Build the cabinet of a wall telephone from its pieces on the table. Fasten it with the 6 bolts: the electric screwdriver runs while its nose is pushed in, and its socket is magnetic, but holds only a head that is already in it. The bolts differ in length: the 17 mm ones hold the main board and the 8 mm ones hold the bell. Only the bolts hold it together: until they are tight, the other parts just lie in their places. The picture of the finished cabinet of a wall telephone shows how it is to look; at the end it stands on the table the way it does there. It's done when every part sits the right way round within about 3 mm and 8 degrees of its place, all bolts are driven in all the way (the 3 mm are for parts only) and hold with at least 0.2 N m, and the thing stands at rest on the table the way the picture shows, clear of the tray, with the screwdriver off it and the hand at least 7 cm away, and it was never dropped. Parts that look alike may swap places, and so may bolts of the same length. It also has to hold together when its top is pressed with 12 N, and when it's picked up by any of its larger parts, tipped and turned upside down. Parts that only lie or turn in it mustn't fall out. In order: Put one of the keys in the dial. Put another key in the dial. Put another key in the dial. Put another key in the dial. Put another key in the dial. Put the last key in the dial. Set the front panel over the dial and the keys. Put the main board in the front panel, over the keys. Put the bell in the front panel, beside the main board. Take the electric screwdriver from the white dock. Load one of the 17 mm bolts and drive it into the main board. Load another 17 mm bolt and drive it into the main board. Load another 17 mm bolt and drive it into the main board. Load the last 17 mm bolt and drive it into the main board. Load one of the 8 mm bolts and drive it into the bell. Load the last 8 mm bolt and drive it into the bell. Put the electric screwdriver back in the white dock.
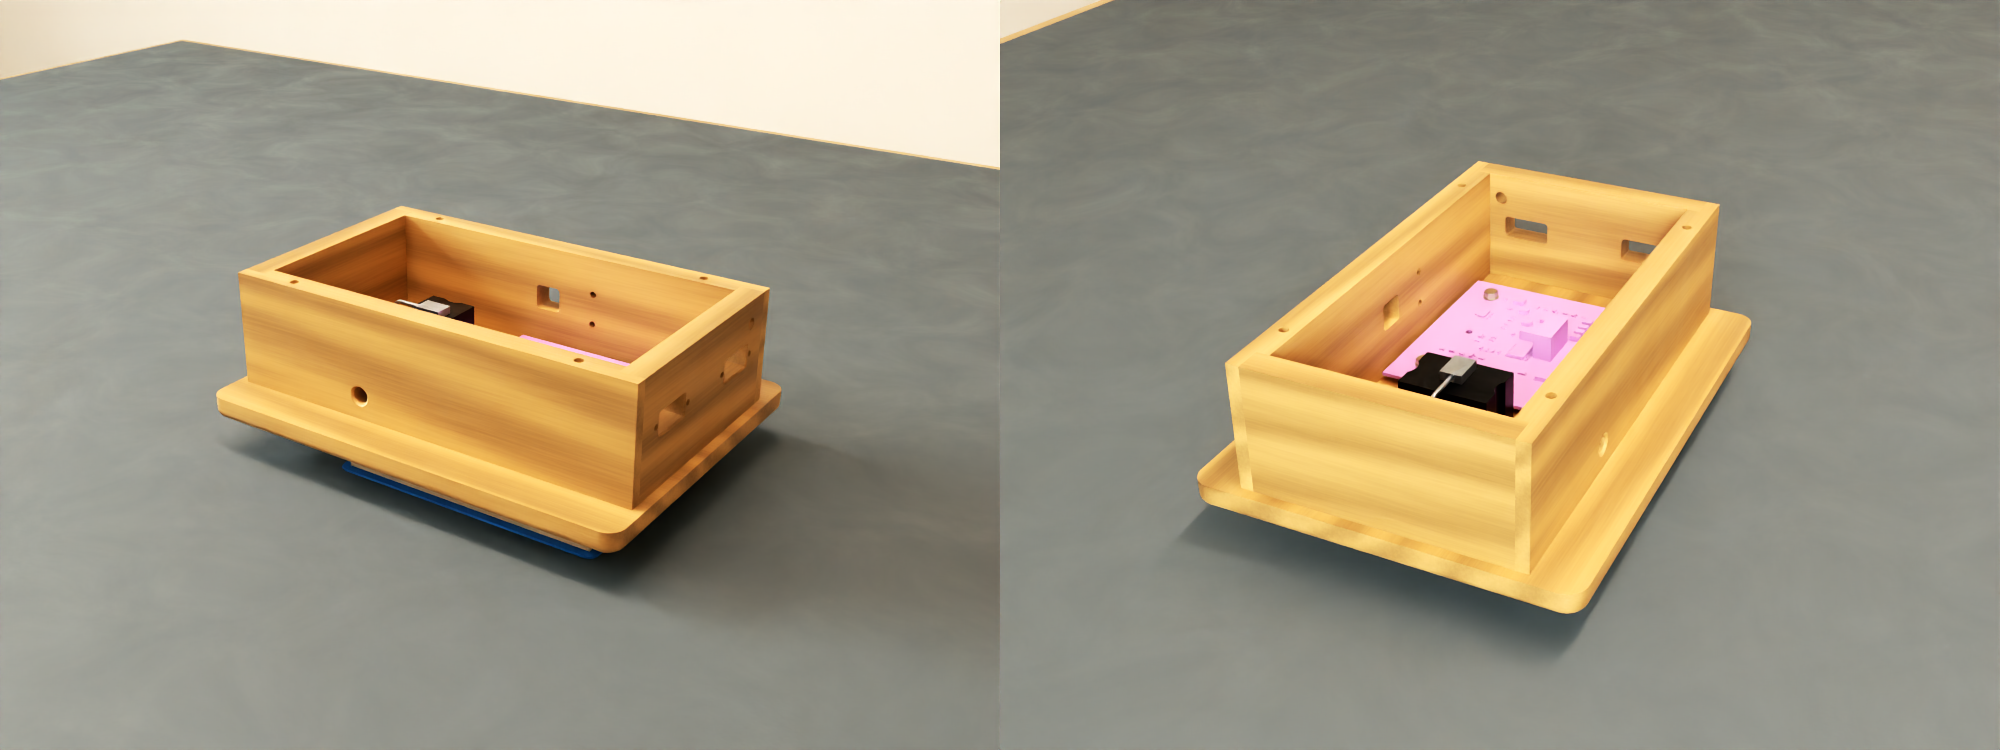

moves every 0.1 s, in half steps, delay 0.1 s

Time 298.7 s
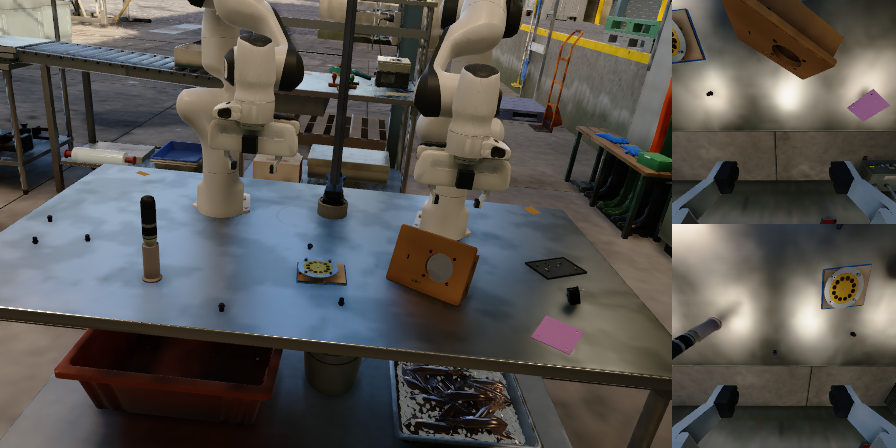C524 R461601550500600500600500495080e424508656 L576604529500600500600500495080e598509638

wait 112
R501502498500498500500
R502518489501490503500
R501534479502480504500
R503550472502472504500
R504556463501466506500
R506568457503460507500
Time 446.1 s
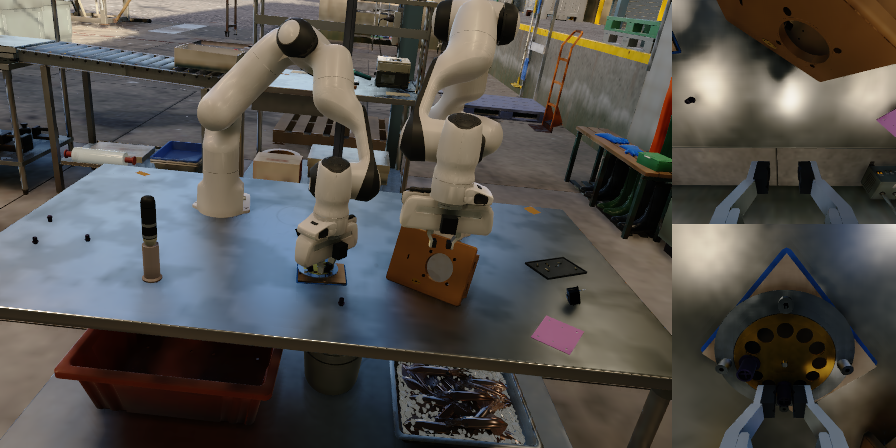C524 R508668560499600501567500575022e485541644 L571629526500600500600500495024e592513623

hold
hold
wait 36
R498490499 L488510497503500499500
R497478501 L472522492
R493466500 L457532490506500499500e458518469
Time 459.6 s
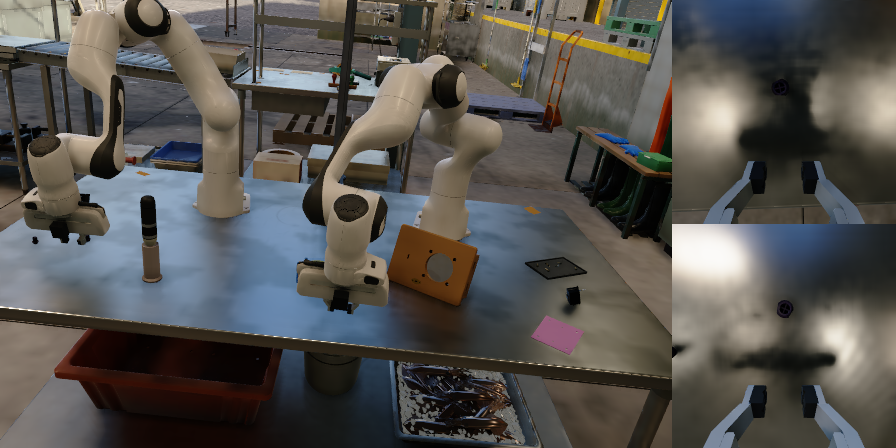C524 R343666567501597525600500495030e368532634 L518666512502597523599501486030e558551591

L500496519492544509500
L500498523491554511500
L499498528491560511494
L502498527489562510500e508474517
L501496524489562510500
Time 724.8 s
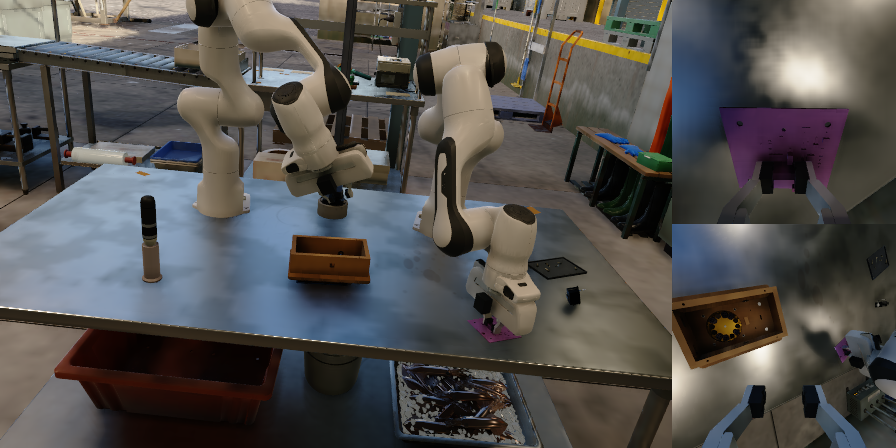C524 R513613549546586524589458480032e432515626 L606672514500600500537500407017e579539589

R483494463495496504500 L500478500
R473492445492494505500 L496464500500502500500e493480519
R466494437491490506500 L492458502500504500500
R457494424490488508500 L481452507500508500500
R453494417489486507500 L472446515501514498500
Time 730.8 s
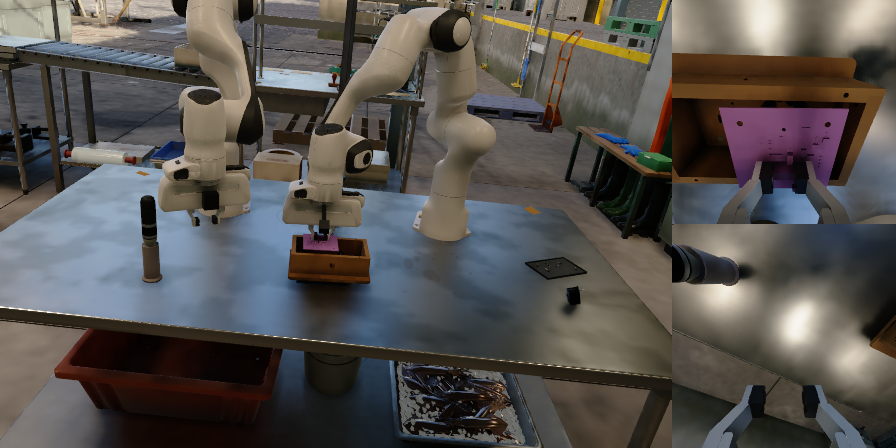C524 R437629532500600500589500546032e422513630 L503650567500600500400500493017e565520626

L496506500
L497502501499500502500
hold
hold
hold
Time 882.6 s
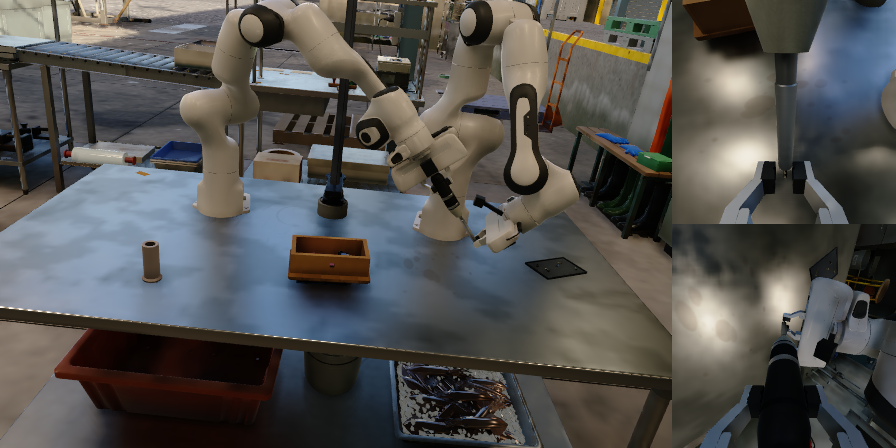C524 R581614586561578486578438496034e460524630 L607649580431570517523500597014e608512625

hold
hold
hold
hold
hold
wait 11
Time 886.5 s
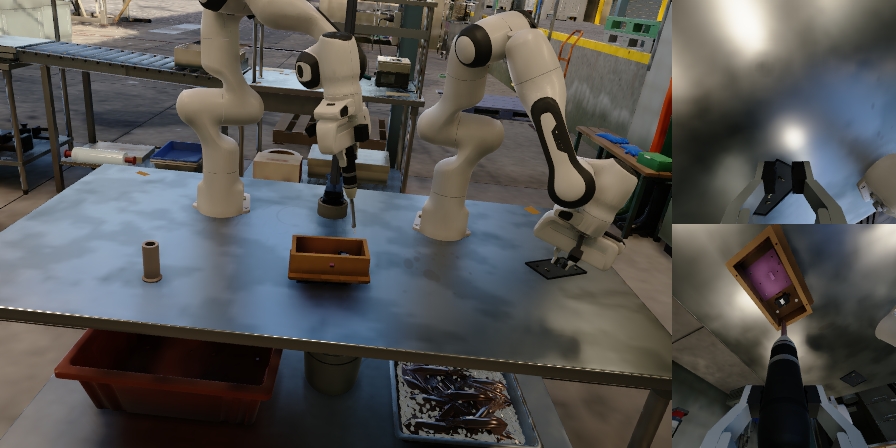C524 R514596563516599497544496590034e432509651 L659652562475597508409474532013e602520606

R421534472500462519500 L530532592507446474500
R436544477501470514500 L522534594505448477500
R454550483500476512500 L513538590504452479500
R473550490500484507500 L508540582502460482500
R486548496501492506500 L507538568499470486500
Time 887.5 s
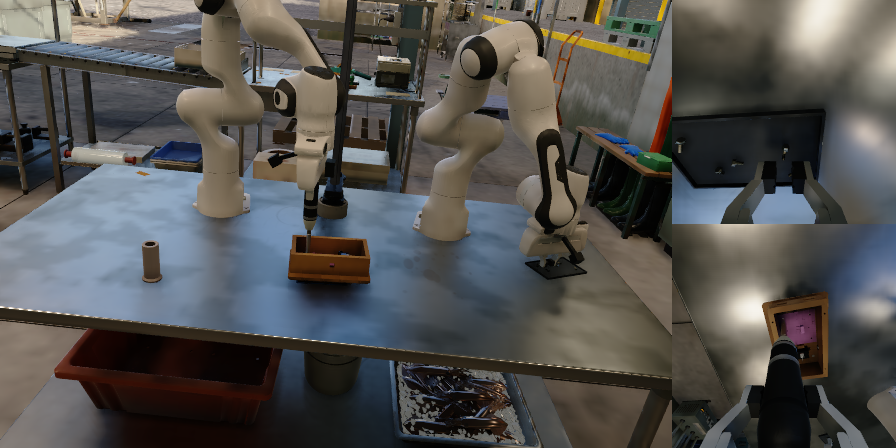C524 R496616556501600500513500599034e433511643 L667670595501600504405502468013e605526598

hold
L500500500
hold
L500500500
hold
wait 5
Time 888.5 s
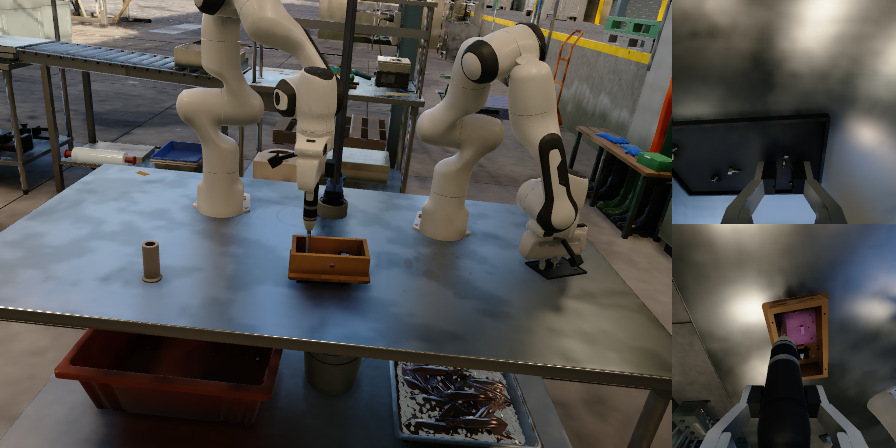C524 R496616556501600500513500599034e433511642 L667671595500600504405502468013e605528596

hold
hold
hold
hold
hold
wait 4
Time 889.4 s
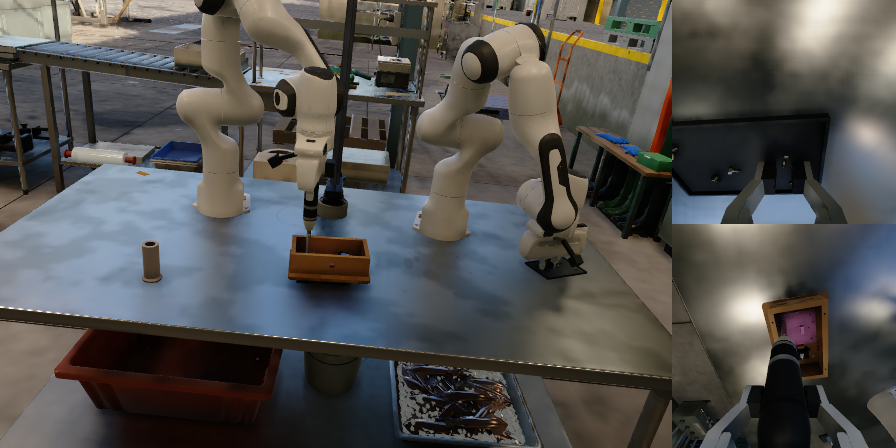C524 R496616556501600500513500599034e433511642 L667671595500600504405502468013e605528596

hold
hold
hold
hold
hold
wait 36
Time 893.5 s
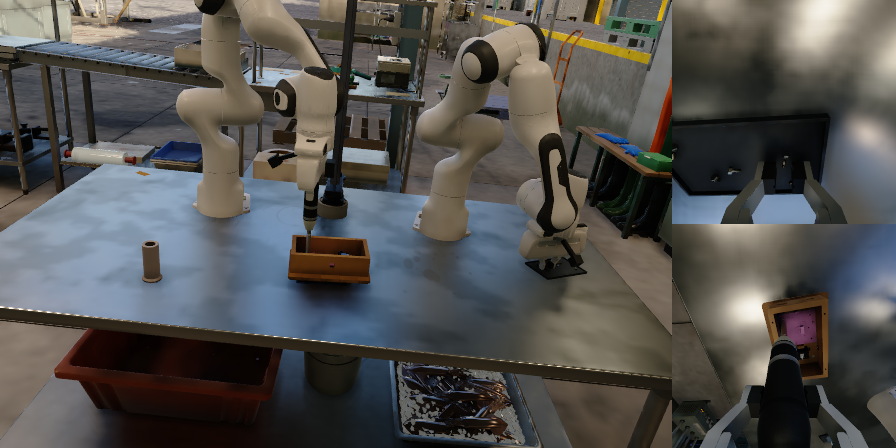C524 R496616556501600500513500599034e433511642 L667671595500600504405502468013e605528596

hold
hold
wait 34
R497502498
R495504497
R495504497
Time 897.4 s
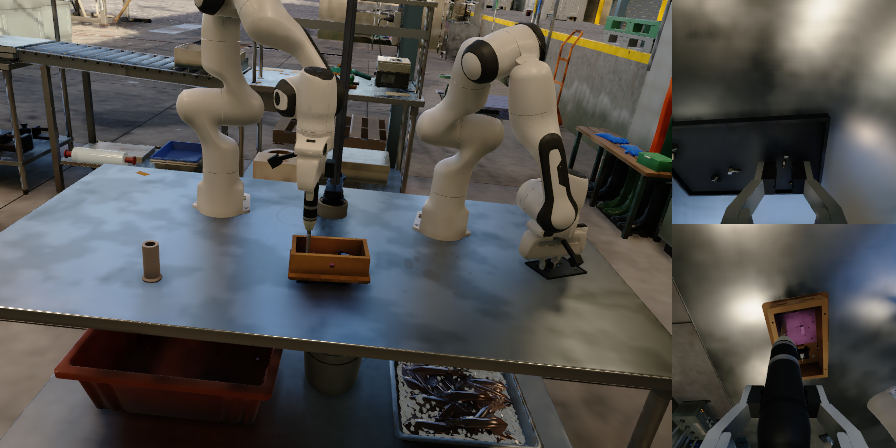C524 R496616556501600500513500599034e433511642 L667671595500600504405502468013e605528596

hold
hold
hold
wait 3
R503500499
hold
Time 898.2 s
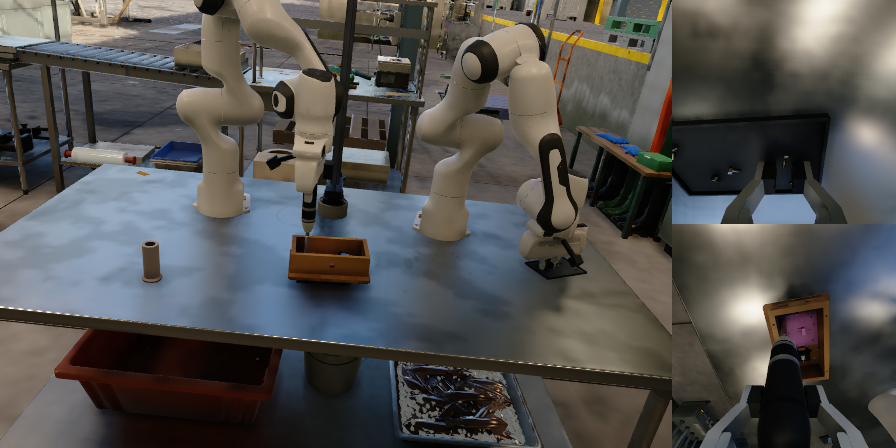C524 R495617556501600500513500599034e433511642 L667671595500600504405502468013e606528596

R501502498
R500502500
R500506500
R500504500
hold
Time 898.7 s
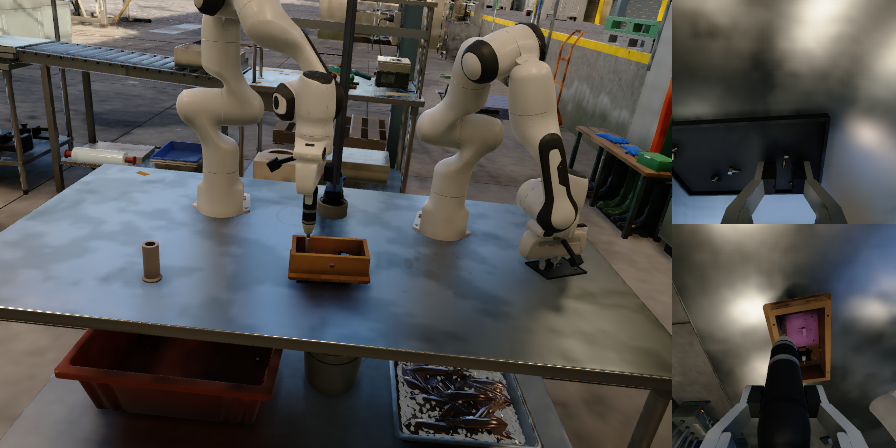C524 R495618556501600500513500599034e433511641 L667671595500600504405502468013e606528596

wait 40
R500504500
R499506502
R499510502
R501510503
R500512500
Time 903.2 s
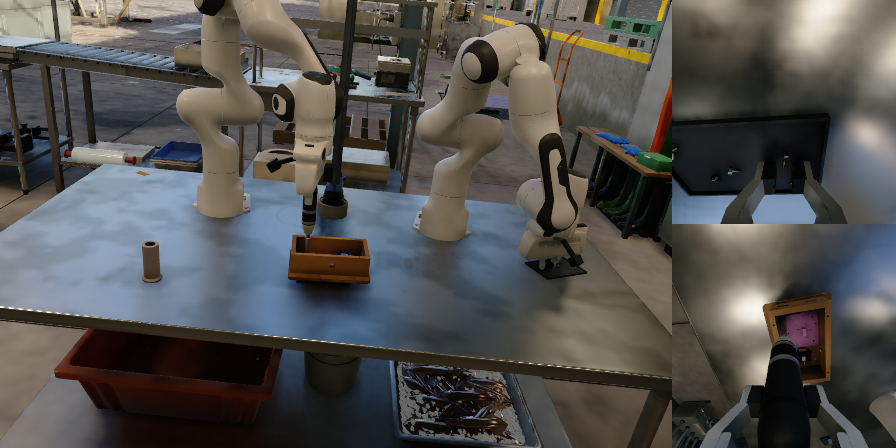C524 R495619556501600500513500599034e433511641 L667671595500600504405502468013e606528596

hold
R499510502
R499512502
R500498500500500500500
hold
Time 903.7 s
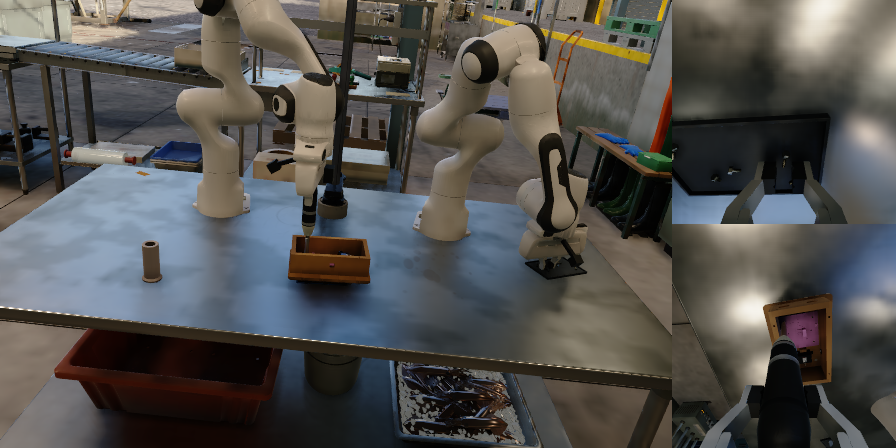C524 R495619556501600499513501599034e433511640 L667671595500600504405502468013e606528596

hold
hold
hold
hold
hold
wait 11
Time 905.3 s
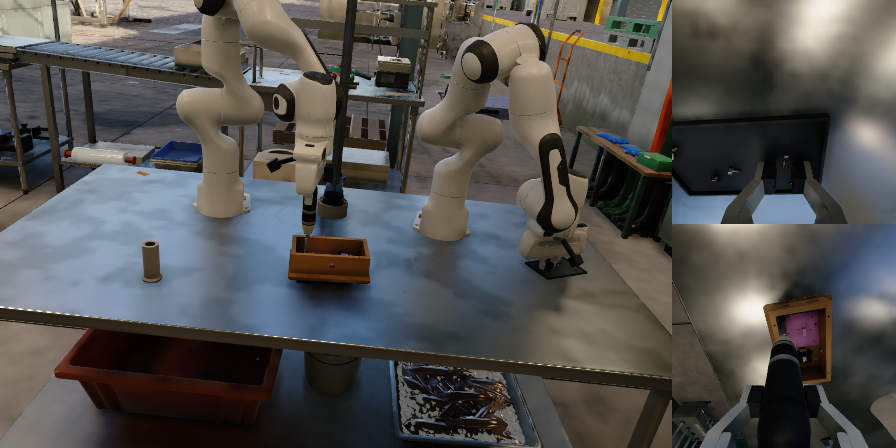C524 R495618556501600499513501599034e433511641 L667671595500600504405502468013e606528596

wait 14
R501502503
R501500503
R501498503
R500496500503500499500
R500494500
hold
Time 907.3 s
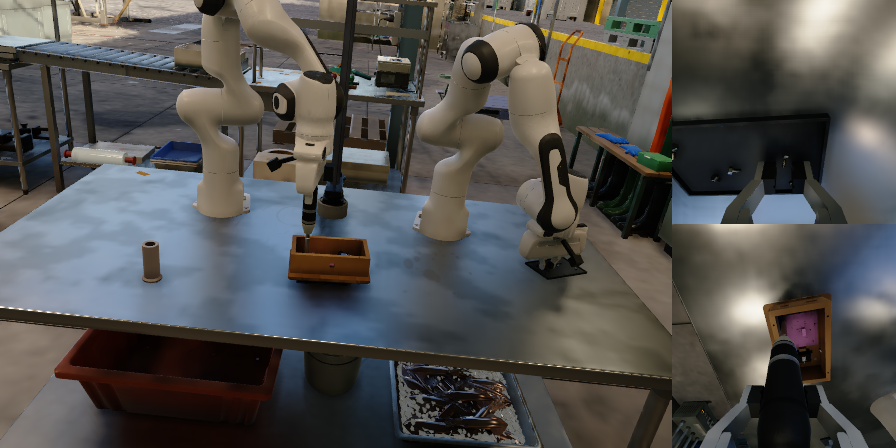C524 R495618556501600500513500599034e433511641 L667671595500600504405502468013e606528596

R500494500
hold
hold
hold
hold
hold
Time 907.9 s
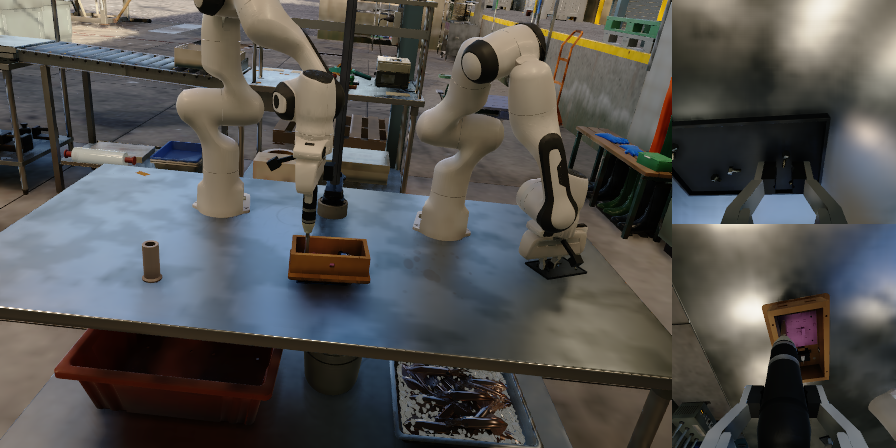C524 R495617556501600500513500599034e433511641 L667671595500600504405502468013e606528596

hold
hold
hold
hold
hold
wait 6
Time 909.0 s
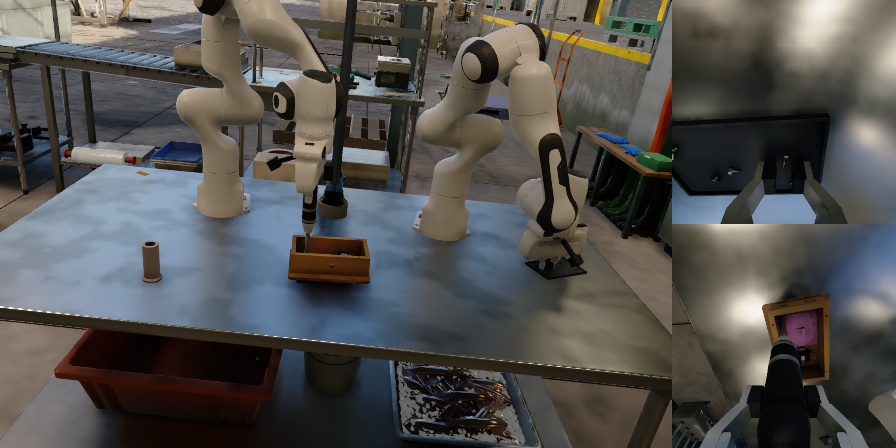C524 R495617556501600500513500599034e433511641 L667671595500600504405502468013e606528596

hold
hold
hold
hold
hold
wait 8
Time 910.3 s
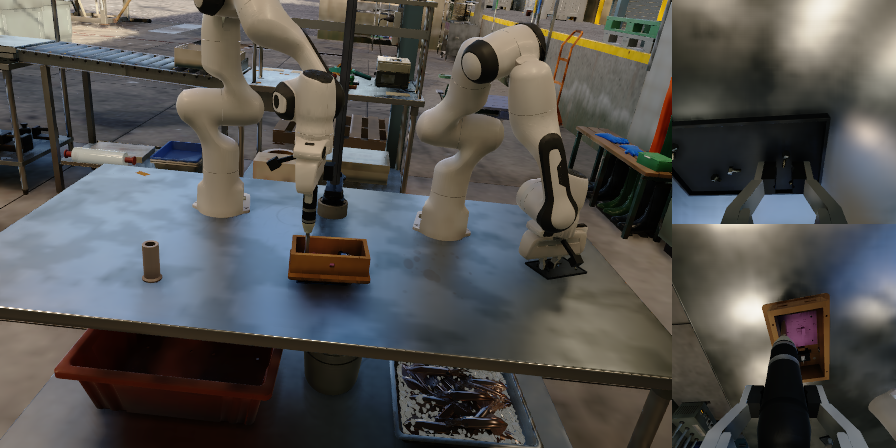C524 R495617556501600500513500599034e433511641 L667671595500600504405502468013e606528596

hold
hold
hold
hold
hold
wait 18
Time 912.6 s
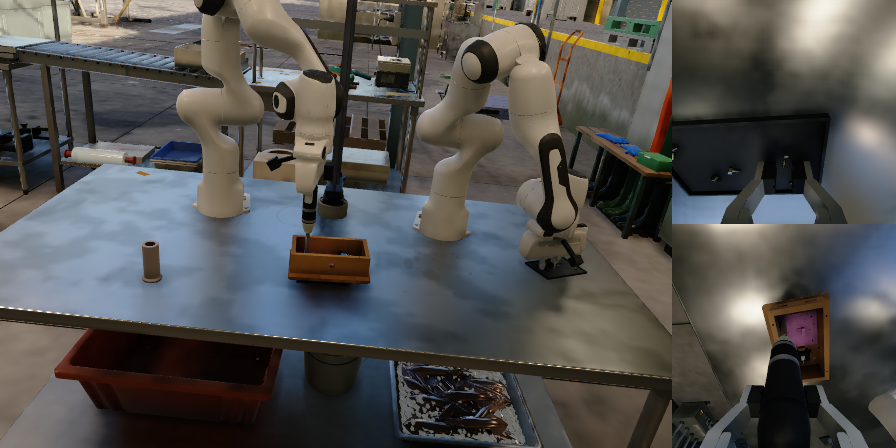C524 R495617556501600500513500599034e433511641 L667671595500600504405502468013e605528596

hold
hold
hold
hold
hold
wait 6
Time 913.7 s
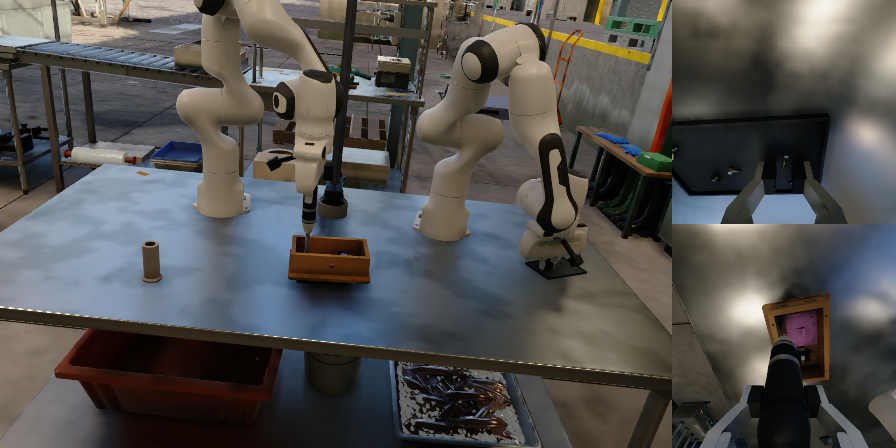C524 R495617556501600500513500599034e433511641 L667671595500600504405502468013e606528596

hold
hold
hold
hold
hold
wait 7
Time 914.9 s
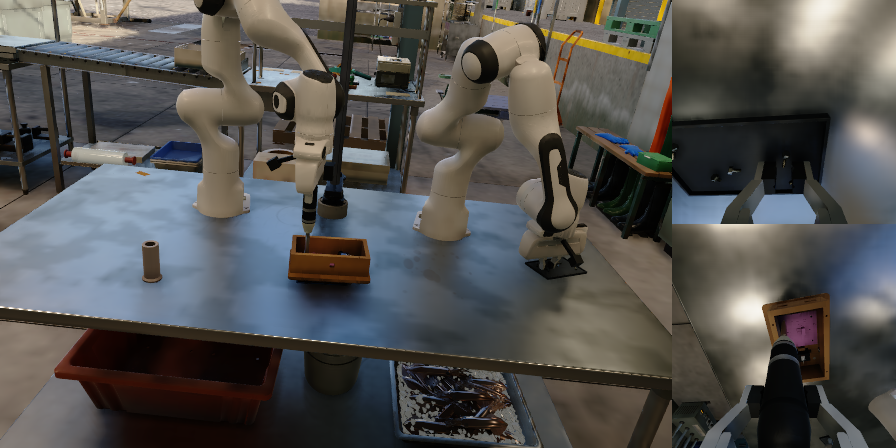C524 R495617556501600500513500599034e433511641 L667671595500600504405502468013e606528596

hold
hold
hold
hold
hold
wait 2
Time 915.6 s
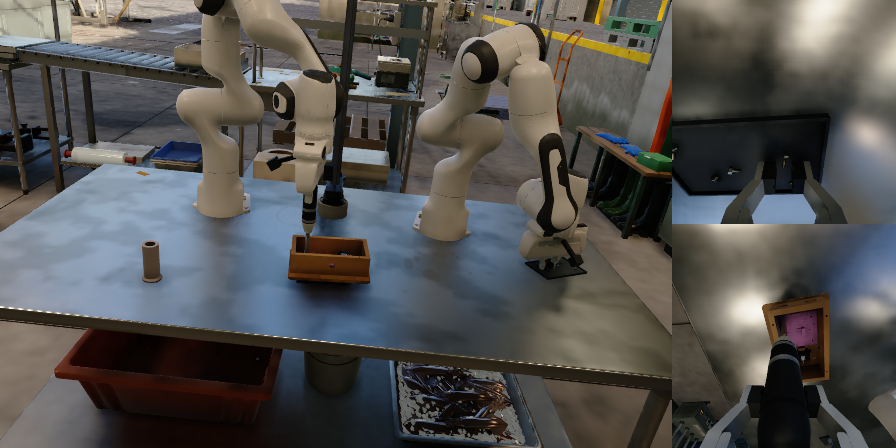C524 R495617556501600500513500599034e433511641 L667671595500600504405502468013e606528596

hold
hold
hold
hold
hold
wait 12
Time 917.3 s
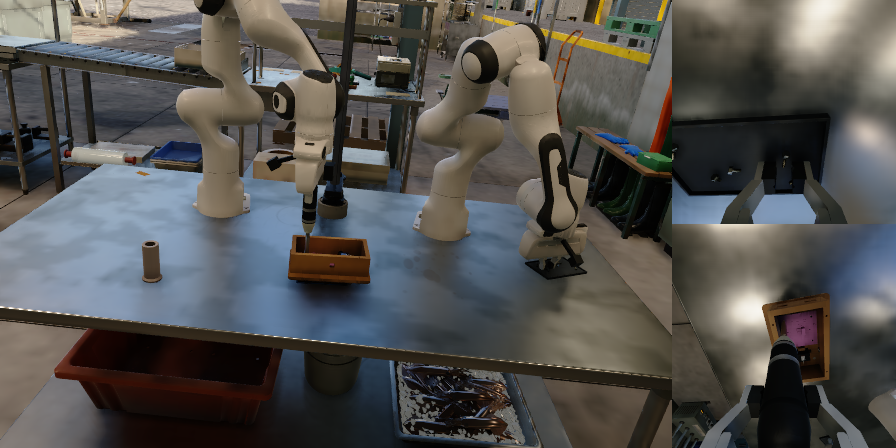C524 R495617556501600500513500599034e433511641 L667671595500600504405502468013e606528596

hold
hold
hold
hold
hold
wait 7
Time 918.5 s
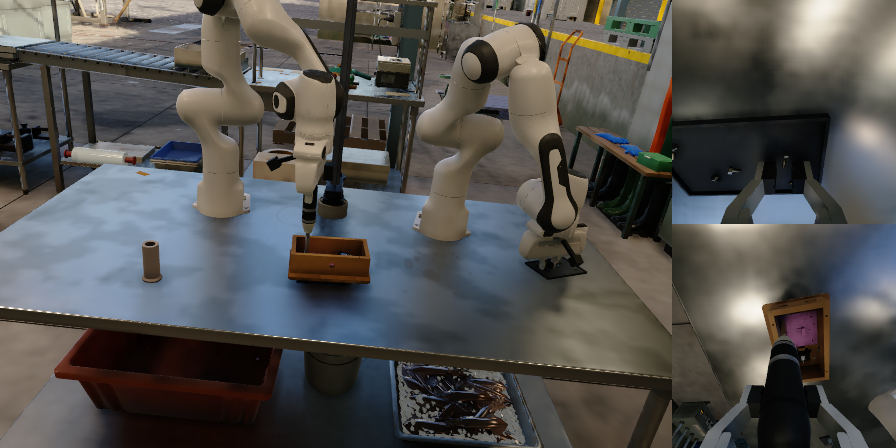C524 R495617556501600500513500599034e433511641 L667671595500600504405502468013e606528596

hold
hold
hold
hold
hold
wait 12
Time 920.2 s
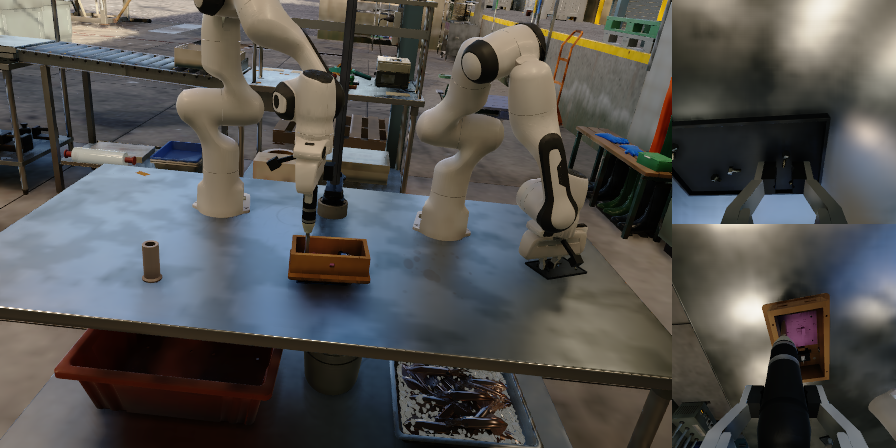C524 R495617556501600500513500599034e433511641 L667671595500600504405502468013e605528596

hold
hold
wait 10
R503496499
hold
hold
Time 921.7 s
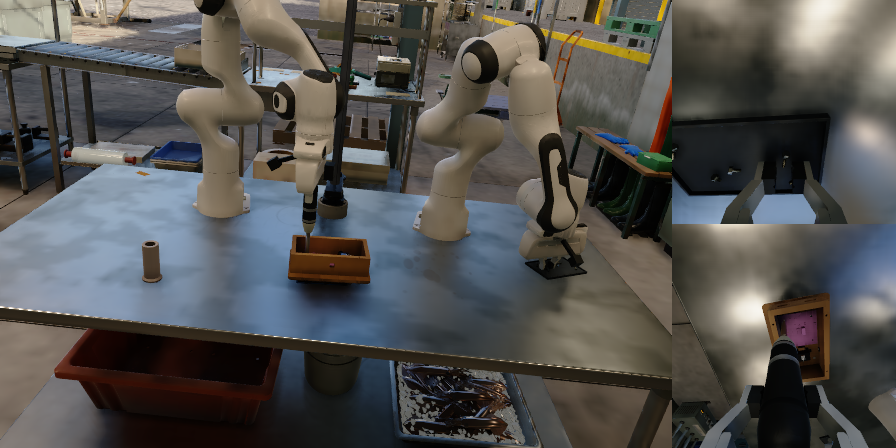C524 R495617556501600500513500599034e433511641 L667671595500600504405502468013e606528596

hold
hold
hold
hold
hold
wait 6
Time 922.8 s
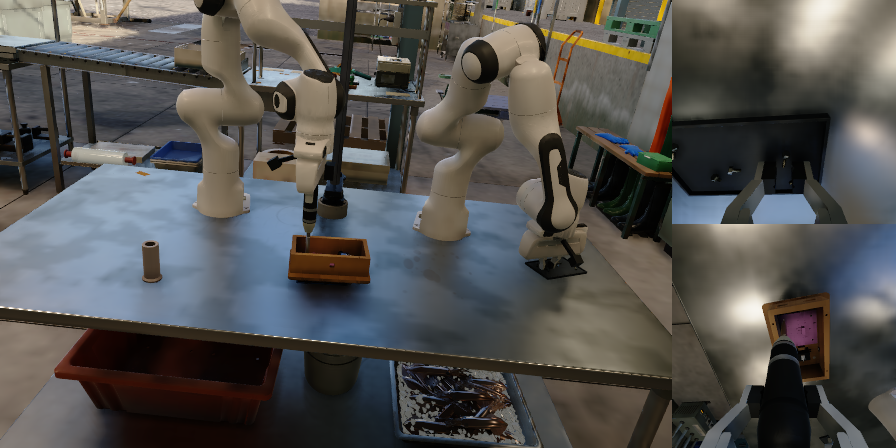C524 R495617556501600500513500599034e433511641 L667671595500600504405502468013e605528596

hold
hold
hold
hold
hold
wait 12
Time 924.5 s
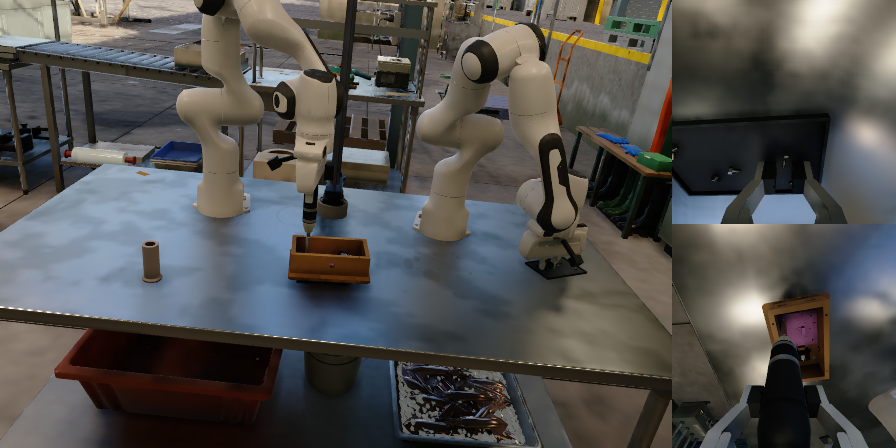C524 R495617556501600500513500599034e433511641 L667671595500600504405502468013e606528596

hold
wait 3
R497496501
hold
hold
hold
